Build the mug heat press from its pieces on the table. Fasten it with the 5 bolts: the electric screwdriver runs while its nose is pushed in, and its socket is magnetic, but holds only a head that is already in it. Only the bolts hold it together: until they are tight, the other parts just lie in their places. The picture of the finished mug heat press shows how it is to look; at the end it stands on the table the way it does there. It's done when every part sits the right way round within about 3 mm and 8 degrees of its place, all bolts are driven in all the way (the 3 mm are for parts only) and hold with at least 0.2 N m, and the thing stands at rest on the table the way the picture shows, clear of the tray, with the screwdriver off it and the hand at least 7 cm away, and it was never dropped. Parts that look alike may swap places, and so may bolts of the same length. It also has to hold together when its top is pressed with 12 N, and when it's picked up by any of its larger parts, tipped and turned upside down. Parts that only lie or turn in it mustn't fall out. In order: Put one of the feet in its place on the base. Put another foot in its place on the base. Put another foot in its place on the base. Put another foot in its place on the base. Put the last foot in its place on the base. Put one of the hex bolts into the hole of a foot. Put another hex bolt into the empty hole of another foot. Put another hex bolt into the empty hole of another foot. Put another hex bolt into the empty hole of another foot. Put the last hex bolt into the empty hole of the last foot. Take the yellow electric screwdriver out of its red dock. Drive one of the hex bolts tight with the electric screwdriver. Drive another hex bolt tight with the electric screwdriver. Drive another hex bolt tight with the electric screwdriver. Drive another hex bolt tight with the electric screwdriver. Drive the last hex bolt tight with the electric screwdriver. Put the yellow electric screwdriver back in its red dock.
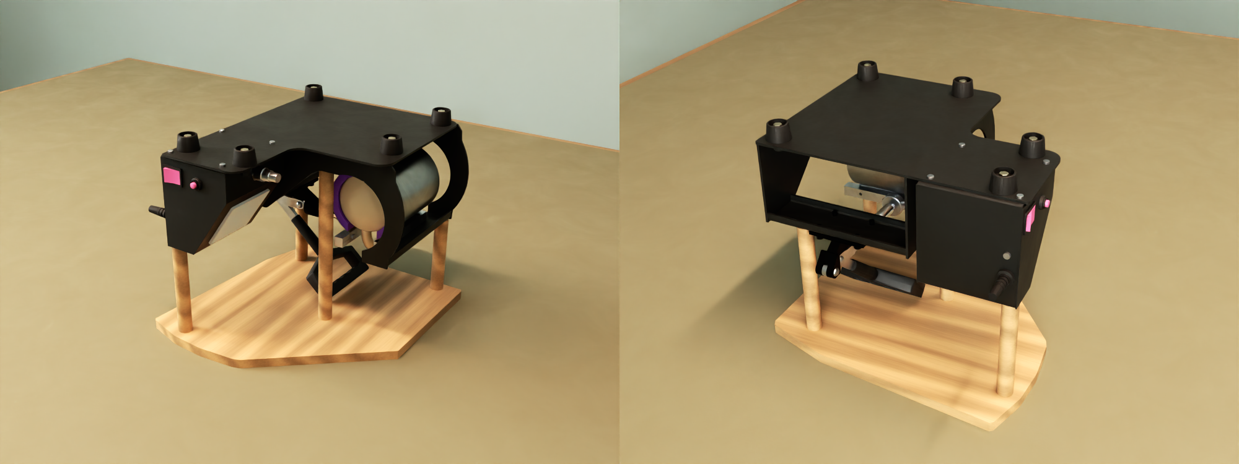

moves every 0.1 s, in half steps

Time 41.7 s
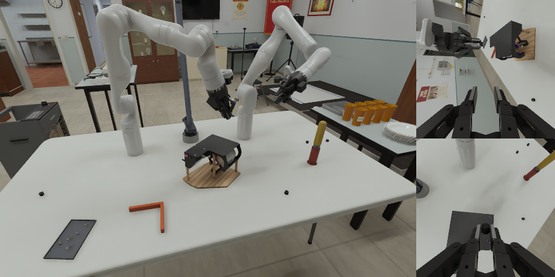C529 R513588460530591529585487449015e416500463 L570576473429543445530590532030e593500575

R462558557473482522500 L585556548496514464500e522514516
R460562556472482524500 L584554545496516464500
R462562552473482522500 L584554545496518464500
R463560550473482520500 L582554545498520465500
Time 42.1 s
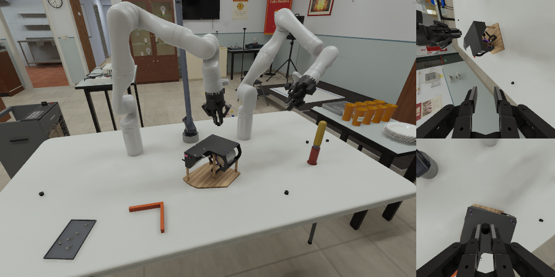C529 R505601471512598513593493463015e421498472 L587588483436558450555580524030e597503578

R469554544476484519500 L581556547500520466500
R478552532482488515500 L579554546500520466500
R487544519488492509500 L580554548500520466500e519516511
R495534509 L583554547500522466500
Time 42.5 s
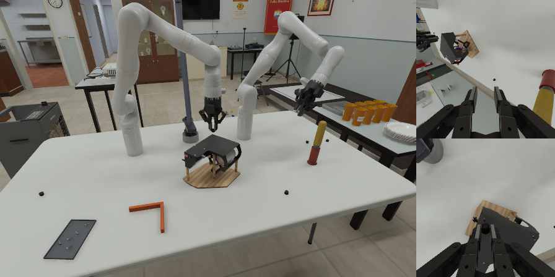C529 R500612478501600500596499473015e428499477 L604599493445572458575565514030e602506581

R499518502 L581554547502524467500
R500510500 L579554546502524467500
L581554547503524469500
L582554545503524469500
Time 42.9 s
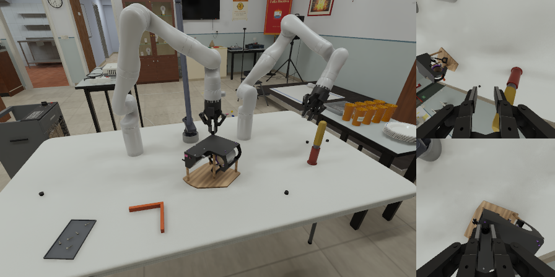C529 R500615479501600500596499473015e429499477 L621610503456583467589546500030e607510582

L580556542505526470500e528522504
L582558545507526470500
L581558547506528472500
L581556547506528472500
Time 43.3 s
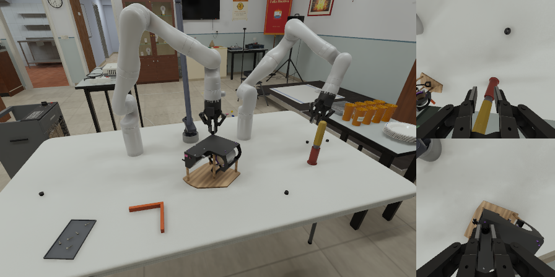C529 R500615479501600500596499473015e429499477 L638622513469592476595528483030e613515583

L578556548508528473500
L578556548510528474500
L578558548510528474500
L577560547511530474500
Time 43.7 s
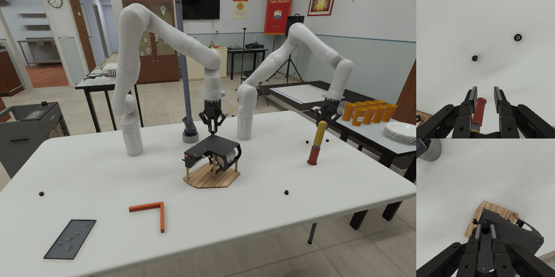C529 R500615479501600500596499473015e429499477 L655634523482597487593512465030e618520583

L575560546511530474500e527526497
L572558543513528477500
L562554540511524481500
L548548526510520484500
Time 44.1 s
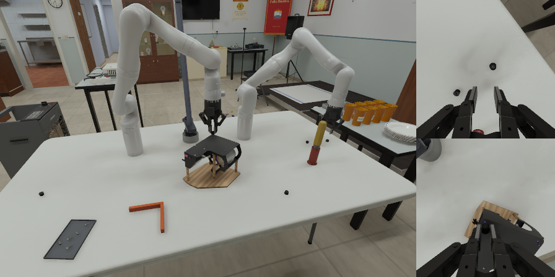C529 R500615479501600500596499473015e429499477 L669646533495600497585502448030e624526583

L532544518506514489500
L515536505
L504524501501502496500
L499512496
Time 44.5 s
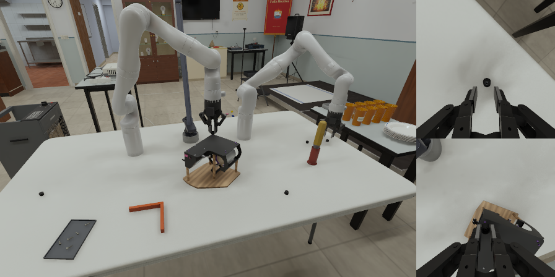C529 R500615479501600500596499473015e429499477 L673654535500600500582500442030e627529582

hold
hold
hold
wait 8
R500502500
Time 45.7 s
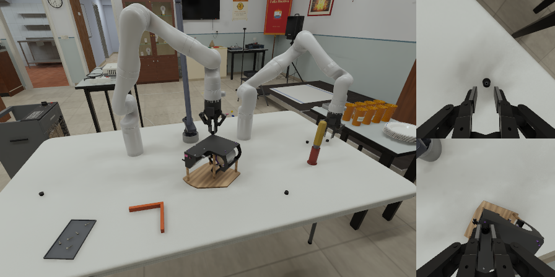C529 R500615479501600500596499473015e429499477 L674654535500600500582500442030e627529582

R498506499
R498508499
R500506500
R500502500
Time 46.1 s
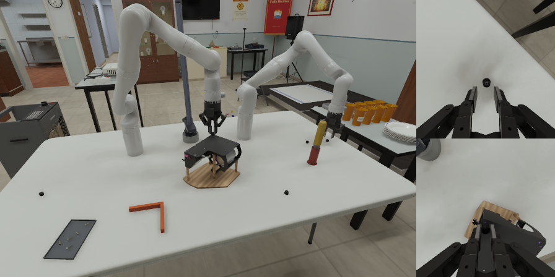C529 R500616479501600500596499473015e429499477 L674654535500600500582500442030e627529582

hold
R500500500
hold
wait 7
R500500500502500501500
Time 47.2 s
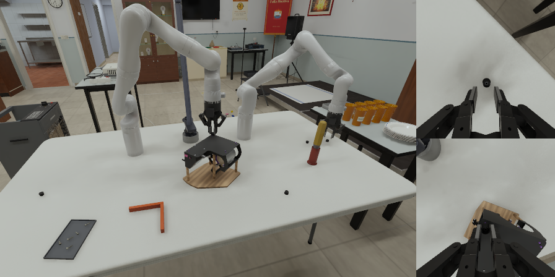C529 R500616479501600500596499473015e429499477 L673654535500600500582500442030e627529582

hold
R500502500
R500504500
hold
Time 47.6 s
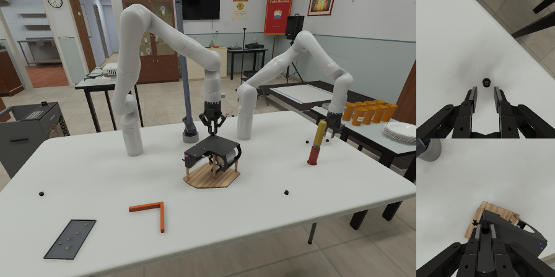C529 R500616479501600500596500473015e430500476 L673654535500600500582500442030e627529582

R500504500
R500504500
hold
R500504500
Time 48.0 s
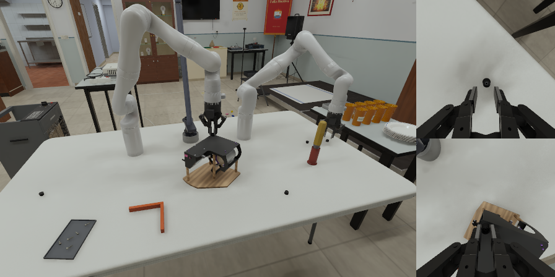C529 R500617479501600500596499473015e430500476 L673654535500600500582500442030e627529582

R500504500
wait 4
Re500504487
hold
hold
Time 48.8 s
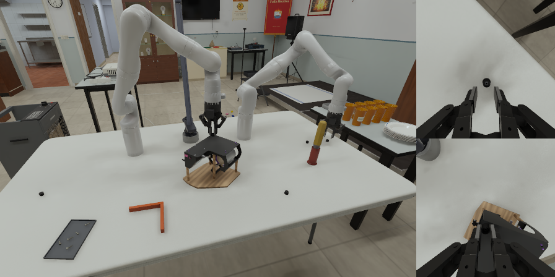C529 R500617479501600500596499473015e430500475 L673654535500600500582500442030e627529582

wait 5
R500502500
R500500500502500501515
R500498500
R500498500500500500500
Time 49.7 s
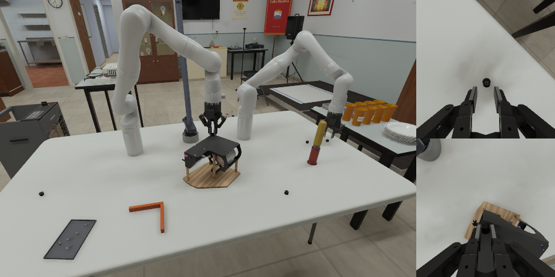C529 R500617479500600501596500473019e430500475 L673654535500600500582500442030e627529582

hold
hold
hold
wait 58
L500498500
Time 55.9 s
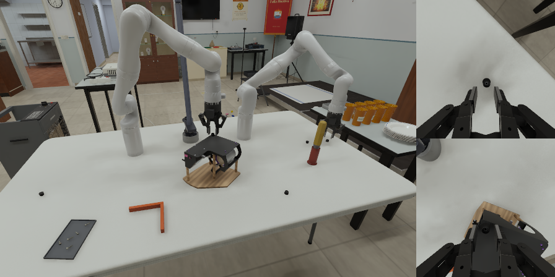C529 R500617479500600501596500473030e430500475 L673654535500600500582500442030e627529582

L501490498
L501480498
L501466498
L494458500497498503500e483488517
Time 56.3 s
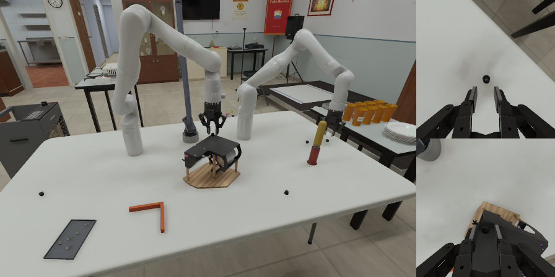C529 R500617479500600501596500473030e430500475 L673649535500600500582500442030e626527582

L484448498487494506500
L465460498479490511500
L443480492474488514500
L424502485469488516500
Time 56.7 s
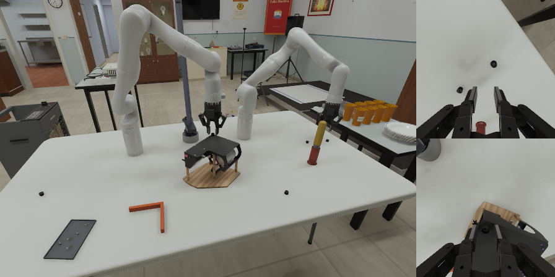C529 R500617479500600501596500473030e430500475 L665642533493599485586498449030e619525591

L418514485468486518500
L416522484467486520500
L418524485468488518500
L429528491472490518500
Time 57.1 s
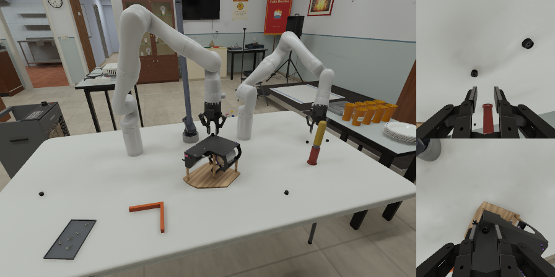C529 R500617479500600501596500473030e430500475 L648646530484591462590498457030e614531607

L447532493478492513500
L465534496486494510500
L484528498
L496518501
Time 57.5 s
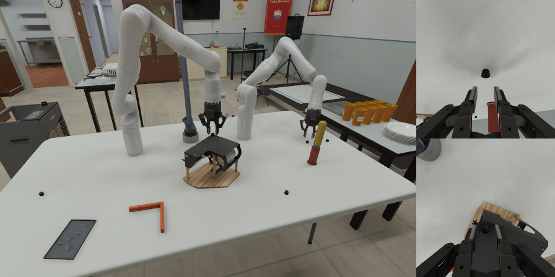C529 R500617479500600501596500473030e430500475 L642652530481587454592500461030e613539615

L502510501
hold
L500500500
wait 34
L500504500
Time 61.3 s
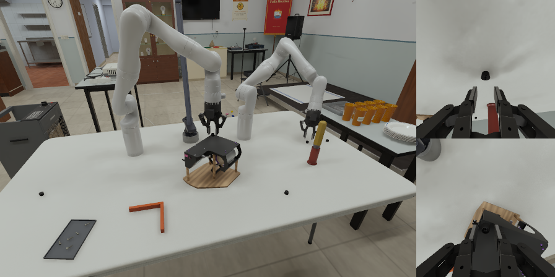C529 R500617479500600501596500473030e430500475 L642653530480587454592500461030e613540615

L501510503500498500500
L501516503500496500500
L501518504500494500500
L501518504500492500500
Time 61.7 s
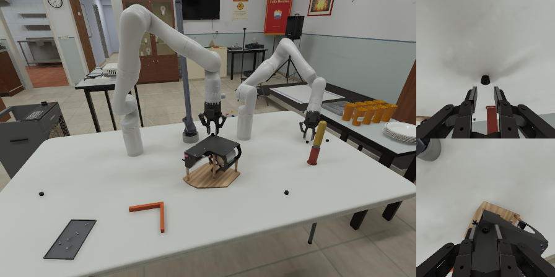C529 R500617479500600501596500473030e430500475 L642656530481587454593500463030e614541616

L501518503500492500500
L502512501
L500508500500496500469
L500504500
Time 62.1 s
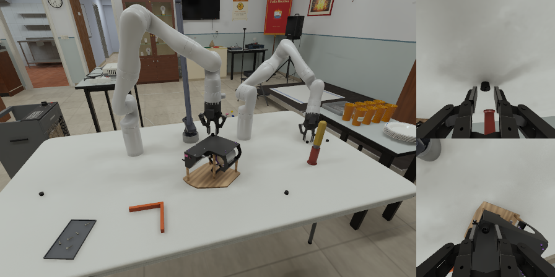C529 R500617479500600501596500473030e430500475 L642659531483587453594500467030e614542617

hold
hold
hold
hold
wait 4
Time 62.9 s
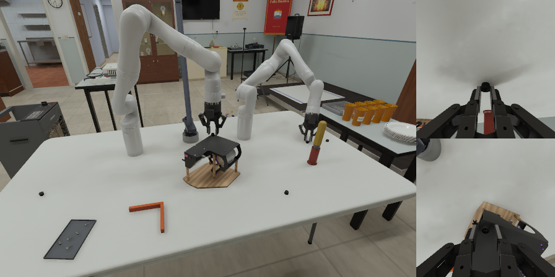C529 R500617479500600501596500473030e430500475 L642659531484587453594500467016e614542617

Le502486488
hold
hold
hold
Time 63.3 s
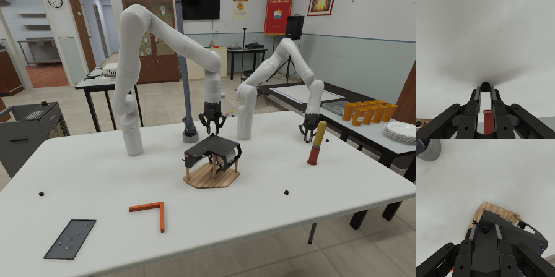C529 R500617479500600501596500473030e430500475 L642659531484587453594500467016e614541615

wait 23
R500498500 L500498500
R499494502 L500490500
R500484500 L500478500
R500474500 L501464503
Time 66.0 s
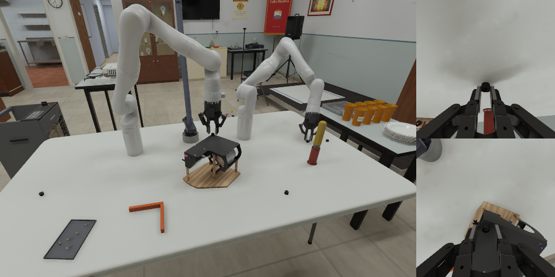C529 R500615479501600501596500473030e429500475 L642657531484587453595500467016e613539615

R503464497501502496500 L497452497498496506500
R508454495503506491500 L490442486495490513500
R516452487505514485500 L476440472492486523500
R527456480510518478500 L466440460490482526500
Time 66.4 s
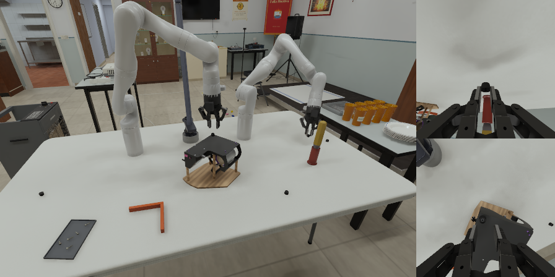C529 R501607477507600502595494468030e423497477 L640645528480584450596507473016e609534614

R538460471513522475500 L455440449489480530500
R546462461516522474500 L449442441490480533500
R551464459517522472500 L447444440491482535500
R554468458517522470500 L444446437491482535500
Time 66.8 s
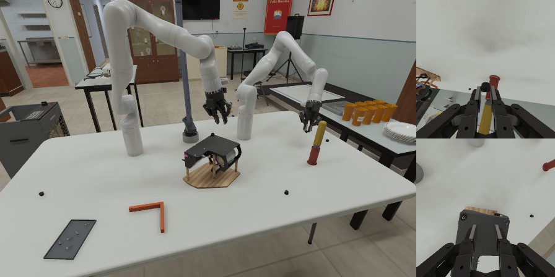C529 R511598470526596510586481453030e416496474 L630633516470575441595528486016e608531612

R555470460519522471500 L444448437491482535500
R554472458520522473500 L447450434491484535500
R554472458522520474500 L450450433493486536500
R553474460523520472500 L449450435495486537500
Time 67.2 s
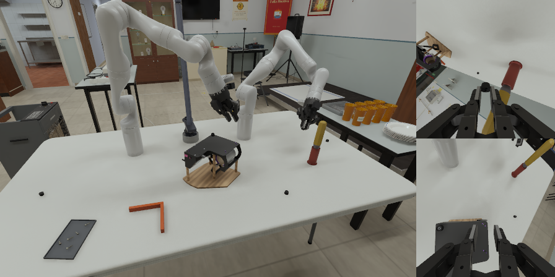C529 R522592462546587517573474437030e413498467 L619622503460563433586551495016e610529609

R554476458523520472500 L447450436495486537500
R555478460524520475500 L444448437495486537500
R557480459526518475500 L445446435497488537500
R559480462527516474500 L447446434497490537500
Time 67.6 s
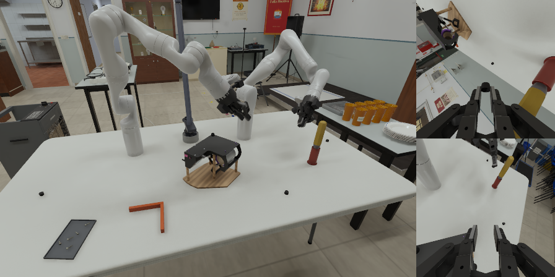C529 R534587453564573523558474423030e411503456 L607611489451549428570572502016e613528604

R559478462527516474500 L451446431497490537500
R559480462529516474500 L456448429497492537500
R558480457529514474500 L461450426499492538500e541522470
R558482457530512477500 L461450426500494540500
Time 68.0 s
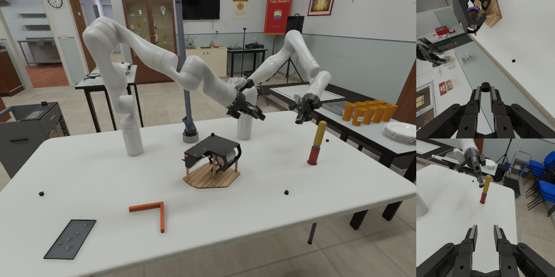C529 R546583445578555528545481413030e411513441 L598600474444535425547588505016e620530597

R559478460530512475500 L464448425500494540500
R559478462530510475500 L469446423499496538500
R557478459530510475500 L474448418499498538500
R557478461532508477500 L480448416501498539500
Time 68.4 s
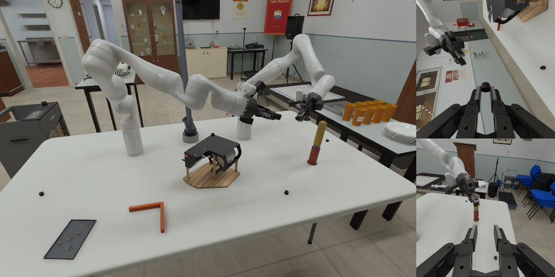C529 R558578436588535532536494407030e413530426 L590589458438518424521598507016e630535587

R556482463532506477500 L486450416503498539500
R557482467530504477500 L492452418501500537500
R555486473527504480500 L500458425501502532500
R549490484520504486500 L504468436501502526500
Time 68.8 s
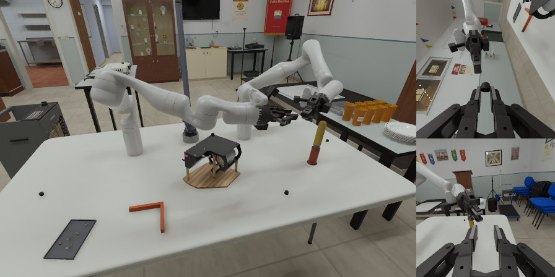C529 R570574429593514534533510406030e419548416 L588579441435503424494599509016e639541572

R540494495512502491500 L506476449500500517500
R529498502 L504484465
R518500504 L503490480
hold
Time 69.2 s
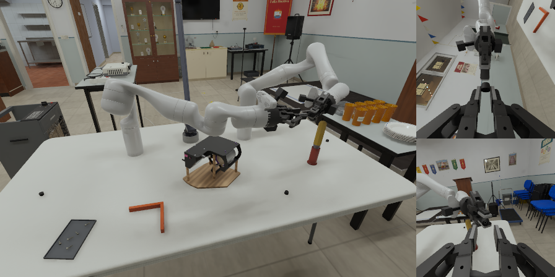C529 R576573428594509534532513406030e425554416 L589575433434498425487599509016e641543565

L501498498
hold
hold
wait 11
R506500502
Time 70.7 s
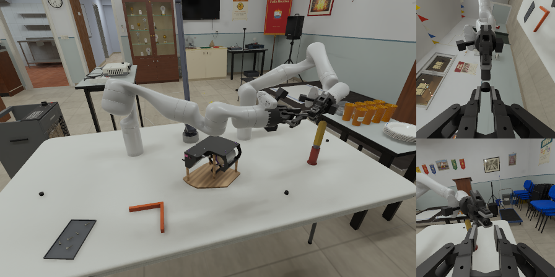C529 R576573429594509534532513406030e425554416 L589575432434499424487599509016e641543565

R511502504
R519502507
R521502506
R521500506
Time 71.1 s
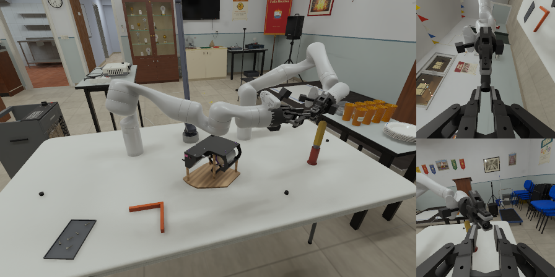C529 R580574429594509534532513406030e428554417 L589575432434499424487599509016e641543565

R519502507
R512502502500500500500
R508502503500500500470
R504500501
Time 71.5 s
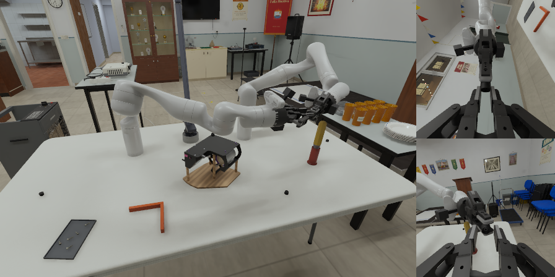C529 R583574430594509534533513406030e431555418 L589575432434499424487599509016e641543565

hold
hold
hold
hold
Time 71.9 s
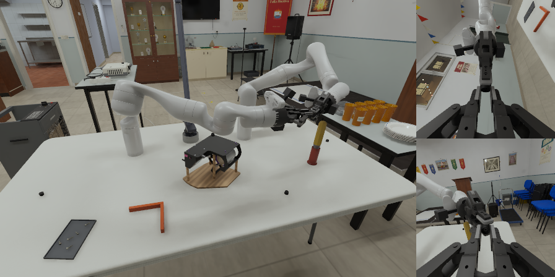C529 R583574430594509534532513406015e431555418 L589575432434499424487599509016e641543565

hold
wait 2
Re498516493
L500500500500500500515
L500500500500500500514
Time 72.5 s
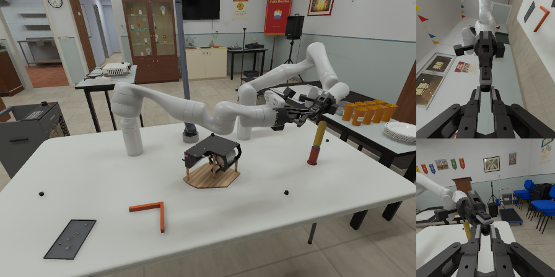C529 R583574430594509534532513406015e431557417 L589575432434498424487599509016e641543565

hold
hold
hold
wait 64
R496500499 L504502501
